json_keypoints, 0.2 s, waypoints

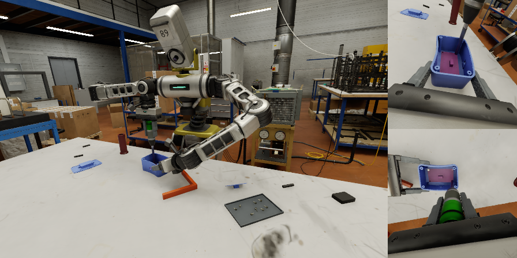R 315 -45 163, 1 0 -100, 1 -100 0, 35. L 357 38 42, -32 -85 -42, -94 35 0, 81. Base. Camera 934 491 406, -86 -44 -28, -44 90 -5
{"right": {"points": [314.1, -45.2, 282.8, 314.6, -18.2, 162.7, 315.3, -72.8, 162.9]}, "left": {"points": [394.8, 140.3, 92.5, 309.5, 55.6, 42.5, 404.2, 20.6, 42.3]}, "base": [0.0, 0.0, 0.000]}

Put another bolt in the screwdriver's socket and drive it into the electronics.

{"right": {"points": [314.3, -45.4, 279.9, 314.7, -23.2, 159.9, 315.3, -67.8, 159.9]}, "left": {"points": [394.5, 140.2, 90.4, 314.1, 54.0, 39.7, 399.5, 22.7, 39.2]}, "base": [-0.7, 0.0, 0.000]}
